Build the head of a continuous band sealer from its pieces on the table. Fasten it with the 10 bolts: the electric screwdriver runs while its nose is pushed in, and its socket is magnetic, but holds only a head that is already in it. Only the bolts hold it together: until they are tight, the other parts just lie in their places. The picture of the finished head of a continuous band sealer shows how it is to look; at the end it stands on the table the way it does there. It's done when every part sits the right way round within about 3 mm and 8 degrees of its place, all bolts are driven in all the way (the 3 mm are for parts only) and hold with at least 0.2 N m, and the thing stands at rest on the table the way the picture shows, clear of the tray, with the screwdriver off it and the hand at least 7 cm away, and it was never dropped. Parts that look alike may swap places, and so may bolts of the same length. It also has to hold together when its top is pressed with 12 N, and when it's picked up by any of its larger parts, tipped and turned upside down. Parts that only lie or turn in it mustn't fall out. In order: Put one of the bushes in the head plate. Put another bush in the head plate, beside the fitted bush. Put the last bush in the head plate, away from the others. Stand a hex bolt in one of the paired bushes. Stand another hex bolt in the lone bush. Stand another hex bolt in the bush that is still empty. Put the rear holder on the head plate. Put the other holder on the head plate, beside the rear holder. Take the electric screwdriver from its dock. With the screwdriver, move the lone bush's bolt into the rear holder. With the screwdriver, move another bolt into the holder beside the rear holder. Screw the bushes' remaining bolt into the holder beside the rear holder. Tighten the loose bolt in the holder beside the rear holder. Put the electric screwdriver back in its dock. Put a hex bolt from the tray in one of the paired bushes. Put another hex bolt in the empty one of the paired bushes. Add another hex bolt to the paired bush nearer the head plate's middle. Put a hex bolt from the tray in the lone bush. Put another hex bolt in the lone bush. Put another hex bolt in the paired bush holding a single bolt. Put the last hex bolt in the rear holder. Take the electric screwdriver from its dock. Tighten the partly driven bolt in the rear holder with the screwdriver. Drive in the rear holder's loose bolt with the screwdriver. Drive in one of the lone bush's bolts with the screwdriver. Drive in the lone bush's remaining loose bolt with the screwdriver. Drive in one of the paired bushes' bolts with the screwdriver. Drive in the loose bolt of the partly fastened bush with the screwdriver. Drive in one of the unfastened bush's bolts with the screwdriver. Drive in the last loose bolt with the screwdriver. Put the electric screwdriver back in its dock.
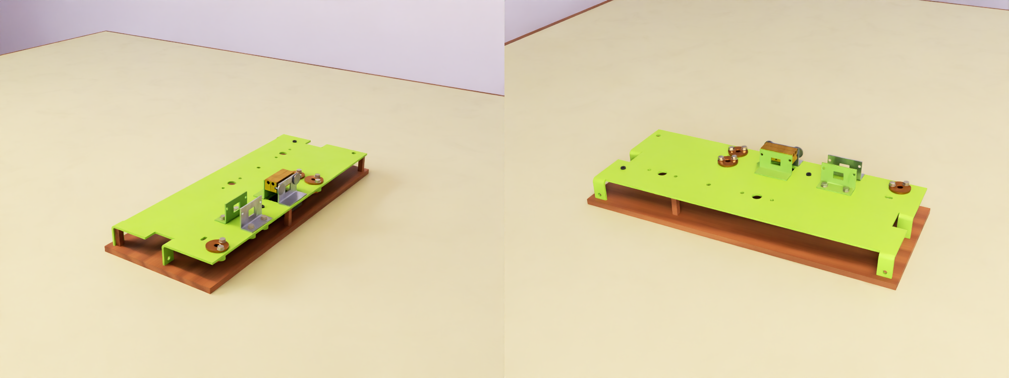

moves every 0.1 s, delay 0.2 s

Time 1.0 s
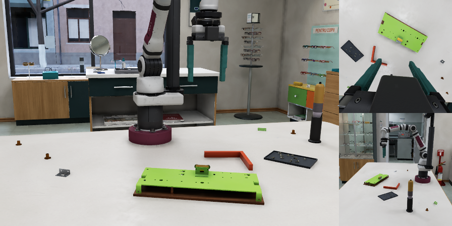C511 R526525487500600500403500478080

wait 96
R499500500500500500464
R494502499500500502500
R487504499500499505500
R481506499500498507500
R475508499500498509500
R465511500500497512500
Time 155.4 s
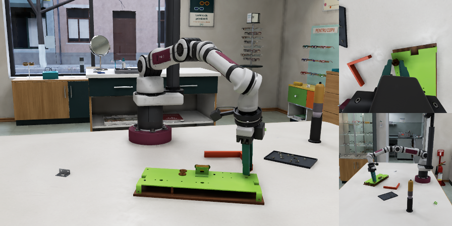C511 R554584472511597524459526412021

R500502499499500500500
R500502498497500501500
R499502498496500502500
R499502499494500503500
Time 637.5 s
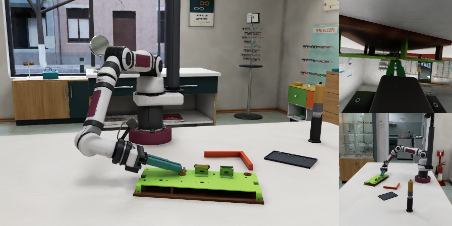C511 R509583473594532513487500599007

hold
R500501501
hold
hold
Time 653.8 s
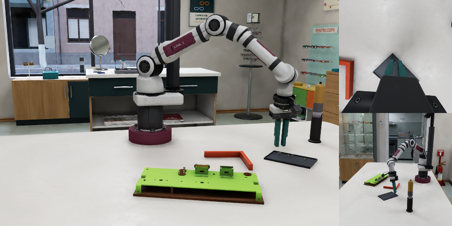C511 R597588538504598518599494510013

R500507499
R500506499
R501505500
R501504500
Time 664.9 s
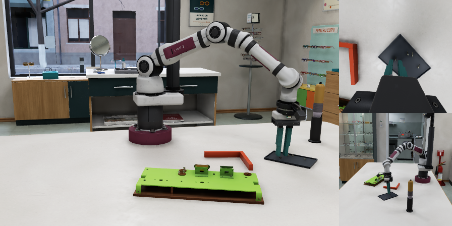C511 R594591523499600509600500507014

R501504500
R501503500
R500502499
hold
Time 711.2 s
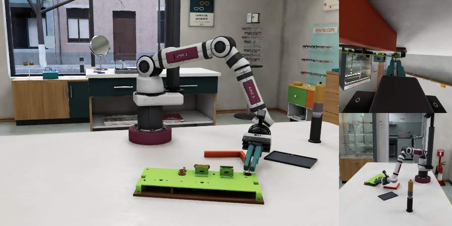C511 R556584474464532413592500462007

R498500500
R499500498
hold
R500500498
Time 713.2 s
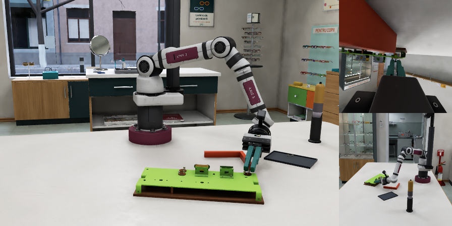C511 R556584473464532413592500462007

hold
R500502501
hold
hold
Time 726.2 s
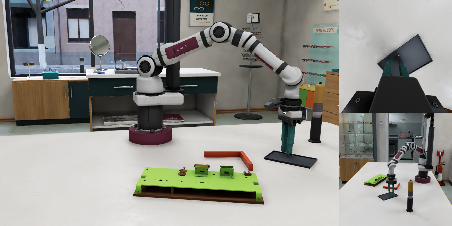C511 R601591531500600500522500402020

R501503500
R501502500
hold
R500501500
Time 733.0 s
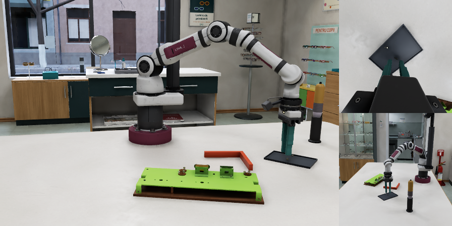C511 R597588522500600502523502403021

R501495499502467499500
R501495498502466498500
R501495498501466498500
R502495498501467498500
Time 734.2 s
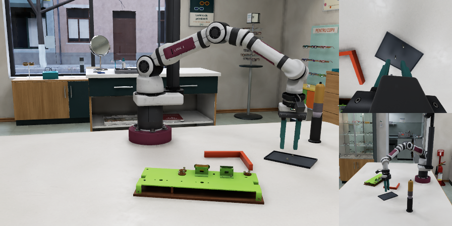C511 R598584520501600509599500484030

R500504500
hold
hold
hold
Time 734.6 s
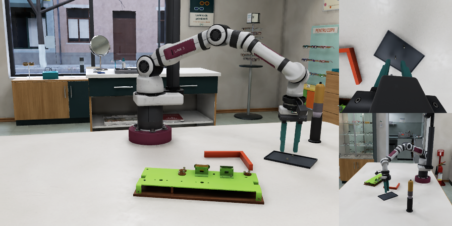C511 R598586520501600509599500487030

hold
R500500500500499500500
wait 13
R500500500500501500484
R500503500
R500506500500502500500
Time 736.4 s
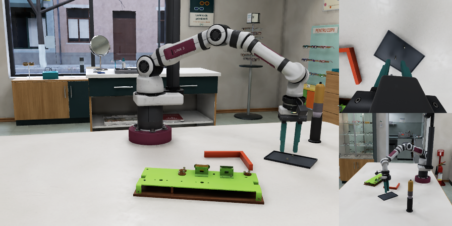C511 R598586520501600509599500487030

R500509500500502500500
R500510500500502500500
R500510500500502499500
R500508500
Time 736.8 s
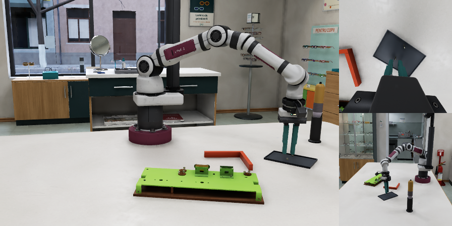C511 R598589520501600509599501485014

R500506500
R500505500
R500504500
R500503500
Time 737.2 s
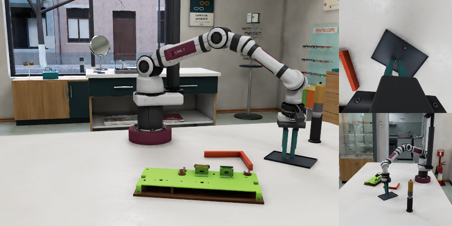C511 R598592520502600509599500483014

R500502500
R500502500
hold
R500501499
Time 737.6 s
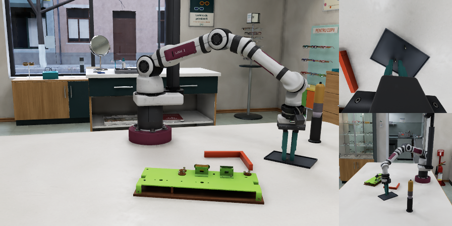C511 R598593520502600509599500483014

R500501499500500500487
hold
hold
hold
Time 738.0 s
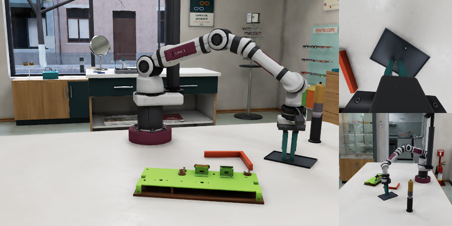C511 R598593520502600509599500483008

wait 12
R500500500500501500500
R499498500
R499496500500501500500
R498494499501503501500
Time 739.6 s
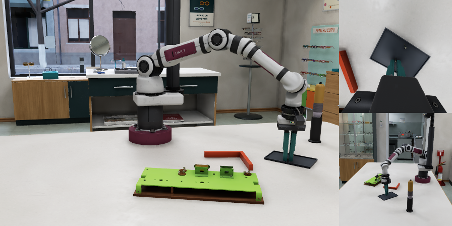C511 R598593520502600509598500483007

R496492498502505501500
R493491496503509501500
R489491494504514501500
R485491492506520501500
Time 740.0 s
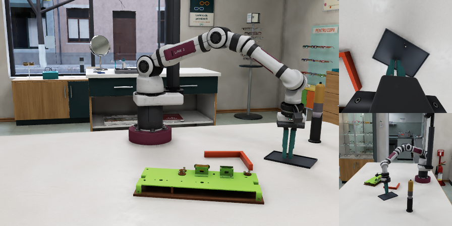C511 R597590519502599511597501475007

R481492488508526502500
R478494487510531503500
R478494487510532504500
R478493489510532504500
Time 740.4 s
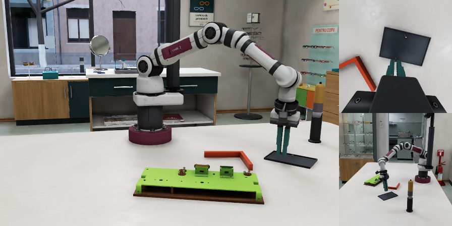C511 R589587514506598521582507443007

R477493489510531504500
R476493489511531504500
R476493489512531504500
R476492489512531504500
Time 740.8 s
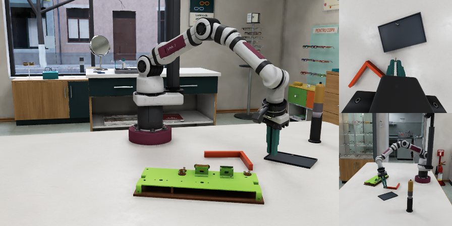C511 R580584510513594531548522415007

R476493489512531505500
R475494490513530505500
R475494490513530505500
R476494490514530504500
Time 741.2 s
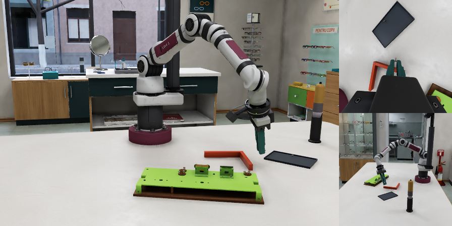C511 R571581506522590538510537408007

R477494489514530504500
R478495489515529504500
R479495489515529505500
R479496490516529504500
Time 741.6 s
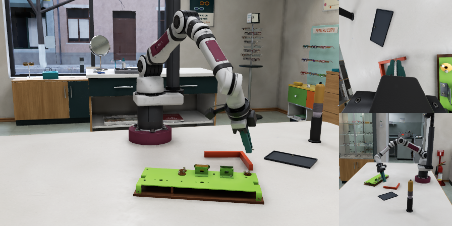C511 R560578500537582543465556425007

R479496489516529504500
R479496489517528503500
R478495490517528503500
R477495490518528503500
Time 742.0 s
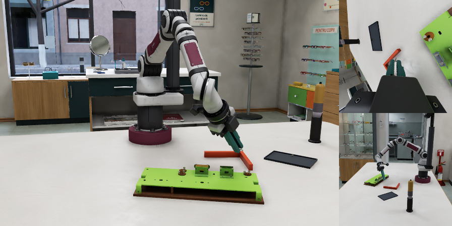C511 R552577496549575543439566456007

R478496490518528502500
R479497491519527501500
R478497491519527501500
R478497490520526501500
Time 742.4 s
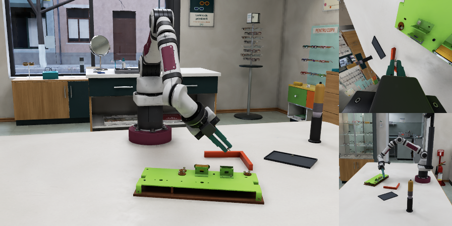C511 R542575492566565538428569508007

R479497490521526500500
R479497489521526499500
R477497489521526498500
R476498489521525498500
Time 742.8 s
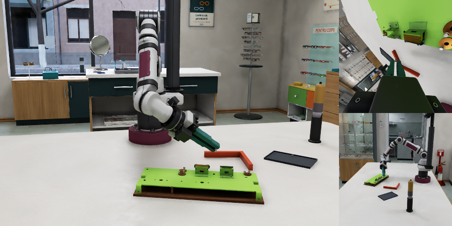C511 R533573488579555527440560553007

R477498491522525497500
R478497491522525496500
R477497491522524495500
R477498490522523494500
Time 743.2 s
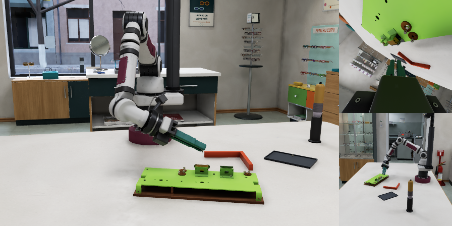C511 R523572484589545512469539586007

R478498490522523493500
R479501491520521493500
R483507493516516495500
R488513496511511496500
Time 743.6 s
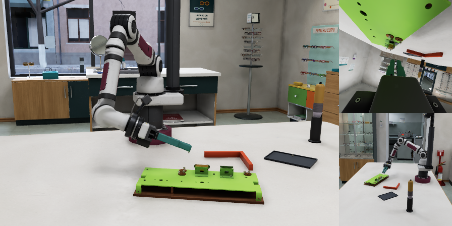C511 R513572480594535494502511599007

R493516498506506498500
R497516500
R499513500
R499510500500501500500
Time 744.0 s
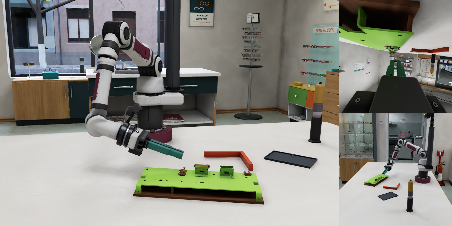C511 R510578479594532489512500599007

R500507500
R500505500
R500504500
hold
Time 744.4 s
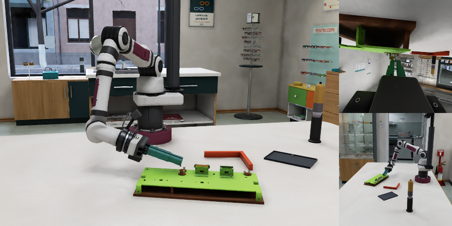C511 R510581479594532488513500599007

R500502500
hold
hold
hold
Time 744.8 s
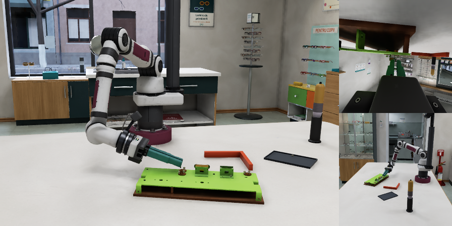C511 R510582479594532488513500599007

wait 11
R499501500
R499502499
R499502499
R499502500
R499502500
R500502500
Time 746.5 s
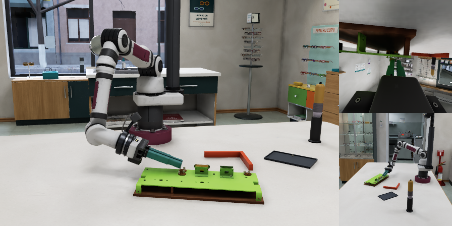C511 R509583478594532488513500599007

hold
R500501500
R500501500
R500501500
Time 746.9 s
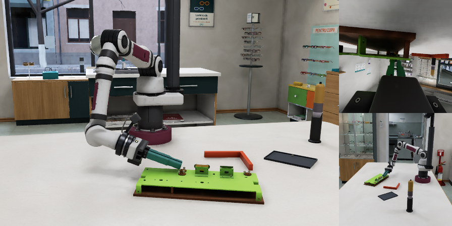C511 R509583478594532488513500599007

R501501500
R501502500
R500502500
R500502500
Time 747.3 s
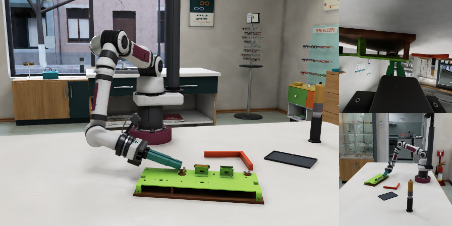C511 R509584478594532488513500599007

hold
hold
hold
hold
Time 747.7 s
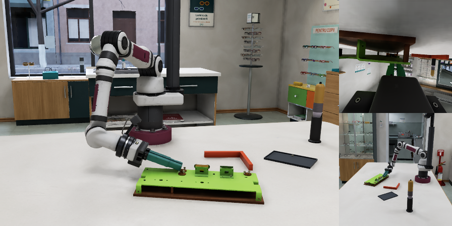C511 R509584478594532488513500599007

hold
hold
R500500500500500500514
R500500500500500500505
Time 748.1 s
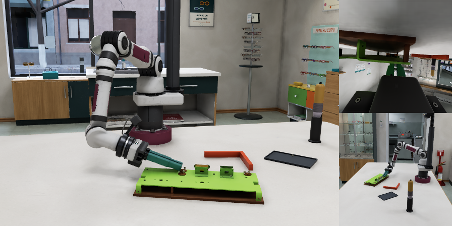C511 R509584478594532488513500599007

hold
hold
hold
hold
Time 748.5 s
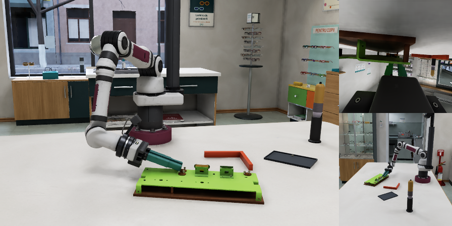C511 R509584478594532488513500599012

hold
hold
hold
hold
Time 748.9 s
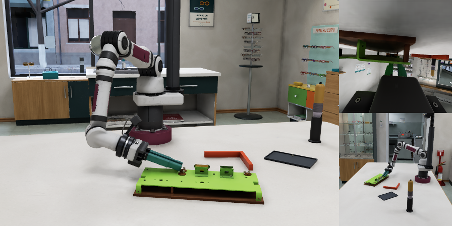C511 R509584478594532488513500599012

hold
hold
hold
hold
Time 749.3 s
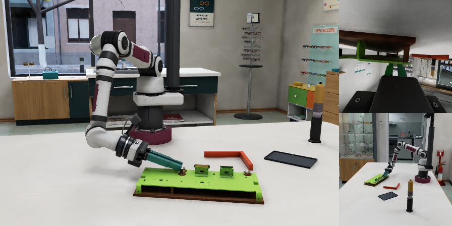C511 R509584478594532488513500599012

hold
hold
hold
hold
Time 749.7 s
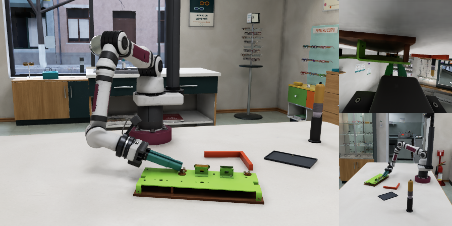C511 R509584478594532488513500599012

hold
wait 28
R499499500
R499498500
R500496500
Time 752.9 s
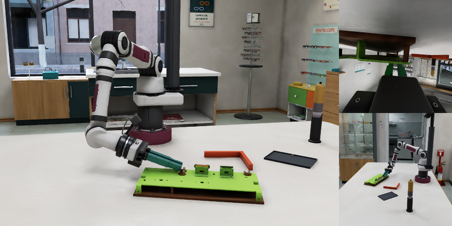C511 R509584478594532488513500599012

R500494501
R501491501
R502486501500498501500
R510482503499494502500
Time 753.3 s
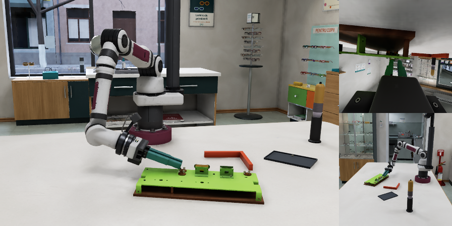C511 R509582479594532488513500599012

R519479508498489504500
R533484514497482507500
R543491519496475509500
R549497521495471511500
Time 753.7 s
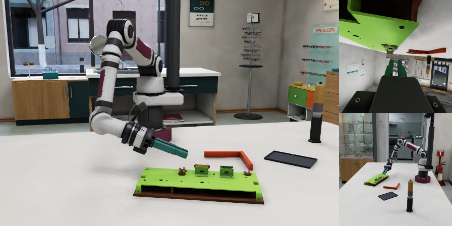C511 R517574482592538501498503600012

R550500522493471511518
R549501522492471511500
R548502522491472511500
R548502523490472511500
